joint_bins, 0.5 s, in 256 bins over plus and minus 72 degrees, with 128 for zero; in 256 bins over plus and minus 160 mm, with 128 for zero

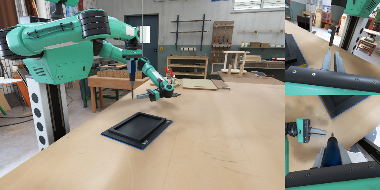R joints 100 -9 -89 93 -80 89 -53, 405 199 252, 0 0 -100, -42 -91 0, 35. L joints 57 53 -85 85 152 -97 66, 430 235 80, -70 -70 -9, -71 71 1, 10. Torso joints 595. Base. Camera 913 -687 391, -43 86 -28, 90 44 0

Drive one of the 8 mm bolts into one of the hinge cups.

130 133 128 130 130 128 125 0 143 143 123 125 101 126 133 23 125 128 128 128
